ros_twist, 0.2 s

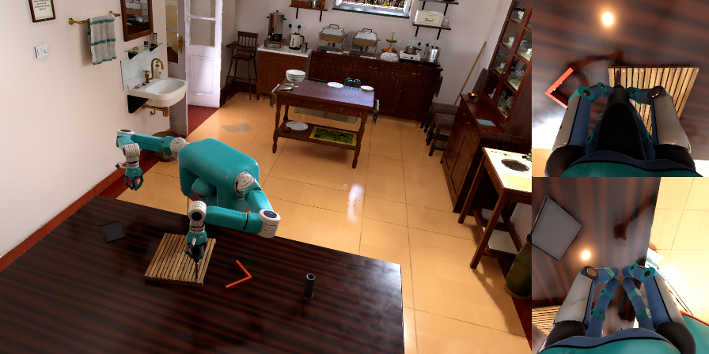R 352 -269 928, 0 1 -100, -96 26 0, 13, tips 0 -13 123, 13 0 123, 0 13 123, -13 0 123. L 448 368 935, 5 1 -100, 99 -11 5, 22, tips 0 18 122, 20 0 122, 0 -17 122, -14 0 122. Base. Camera 1261 1415 2069, -66 -57 -49, -69 72 8

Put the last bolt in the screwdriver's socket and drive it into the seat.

right_twist: {linear: {x: 0.000, y: 0.000, z: 0.000}, angular: {x: 0.00, y: 0.00, z: 0.00}}
right_gripper: {position: 0.012}
right_thumb: {thumb_x: 0.000, thumb_y: 0.000, thumb_z: 0.000}
right_index: {index_x: 0.000, index_y: 0.000, index_z: 0.000}
right_middle: {middle_x: 0.000, middle_y: 0.000, middle_z: 0.000}
right_ring: {ring_x: 0.000, ring_y: 0.000, ring_z: 0.000}
left_twist: {linear: {x: 0.001, y: 0.000, z: -0.008}, angular: {x: 0.00, y: 0.00, z: 0.00}}
left_gripper: {position: 0.007}
left_thumb: {thumb_x: 0.000, thumb_y: 0.000, thumb_z: 0.000}
left_index: {index_x: 0.000, index_y: 0.000, index_z: 0.000}
left_middle: {middle_x: 0.000, middle_y: 0.000, middle_z: 0.000}
left_ring: {ring_x: 0.000, ring_y: 0.000, ring_z: 0.000}
cmd_vel: {linear: {x: 0.000, y: 0.000}, angular: {z: 0.00}}
